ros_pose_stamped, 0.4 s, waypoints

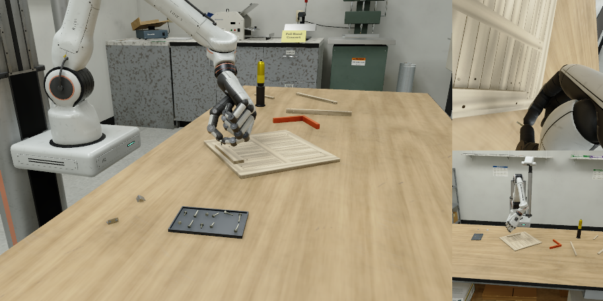R 547 -19 826, -34 -58 -75, 94 -13 -32, 0, tips 24 56 155, 26 77 157, 9 63 97, -14 58 86, -30 57 78. Base. Camera 858 -972 1167, -28 90 -34, 96 29 -1
pose: {position: {x: 0.5472, y: -0.0189, z: 0.8262}, orientation: {x: 0.670, y: 0.651, z: -0.344, w: 0.096}}
gripper: {position: 0.0000}
thumb: {thumb_x: 0.0245, thumb_y: 0.0558, thumb_z: 0.1548}
index: {index_x: 0.0262, index_y: 0.0770, index_z: 0.1566}
middle: {middle_x: 0.0093, middle_y: 0.0625, middle_z: 0.0970}
ring: {ring_x: -0.0139, ring_y: 0.0578, ring_z: 0.0864}
little: {little_x: -0.0303, little_y: 0.0567, little_z: 0.0778}
base: {forward: 0.0000, left: 0.0000, turn_left: 0.000}

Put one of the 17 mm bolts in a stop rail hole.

pose: {position: {x: 0.5238, y: 0.0418, z: 0.8319}, orientation: {x: 0.654, y: 0.674, z: -0.274, w: 0.206}}
thumb: {thumb_x: 0.0249, thumb_y: 0.0579, thumb_z: 0.1537}
index: {index_x: 0.0261, index_y: 0.0755, index_z: 0.1559}
middle: {middle_x: 0.0092, middle_y: 0.0626, middle_z: 0.0969}
ring: {ring_x: -0.0140, ring_y: 0.0581, ring_z: 0.0863}
little: {little_x: -0.0293, little_y: 0.0566, little_z: 0.0783}
base: {forward: 0.0000, left: 0.0001, turn_left: 0.000}
